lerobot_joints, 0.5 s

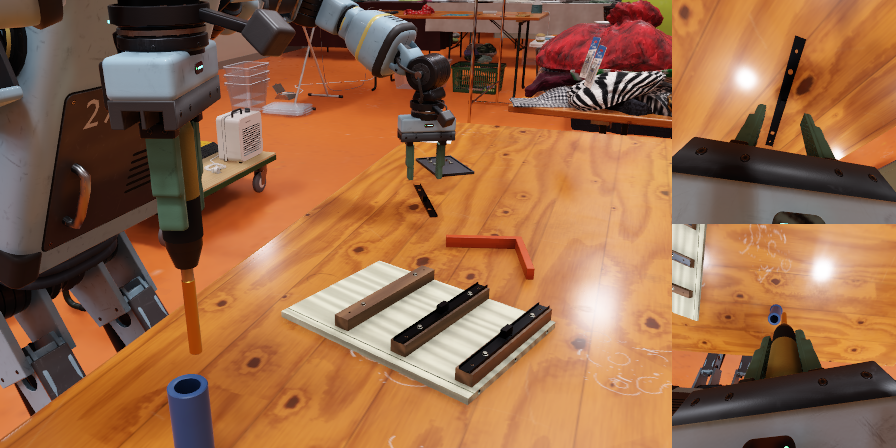R joints 131 65 -94 120 -77 97 37, 409 -307 297, 0 0 -100, 31 -95 0, 32. L joints 60 92 -64 100 -93 64 -51, 351 571 62, 0 0 -100, -87 -49 0, 50. Torso joints 438. Base. Camera 719 -698 471, -38 85 -37, 91 41 -2
{"right_j1.pos": 131.2, "right_j2.pos": 65.3, "right_j3.pos": -94.3, "right_j4.pos": 120.4, "right_j5.pos": -77.0, "right_j6.pos": 96.5, "right_j7.pos": 37.2, "right_grip.pos": 29, "left_j1.pos": 60.3, "left_j2.pos": 92.0, "left_j3.pos": -63.7, "left_j4.pos": 99.9, "left_j5.pos": -93.0, "left_j6.pos": 63.7, "left_j7.pos": -51.5, "left_grip.pos": 45, "t1.pos": 437.9, "forward.pos": 0.0, "left.pos": 0.0, "turn_left.pos": 0.0}

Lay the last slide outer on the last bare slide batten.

{"right_j1.pos": 131.3, "right_j2.pos": 65.3, "right_j3.pos": -94.2, "right_j4.pos": 120.4, "right_j5.pos": -76.9, "right_j6.pos": 96.6, "right_j7.pos": 37.2, "right_grip.pos": 0, "left_j1.pos": 60.1, "left_j2.pos": 92.2, "left_j3.pos": -63.7, "left_j4.pos": 99.2, "left_j5.pos": -92.4, "left_j6.pos": 63.4, "left_j7.pos": -54.1, "left_grip.pos": 45, "t1.pos": 437.9, "forward.pos": 0.0, "left.pos": 0.0, "turn_left.pos": 0.0}
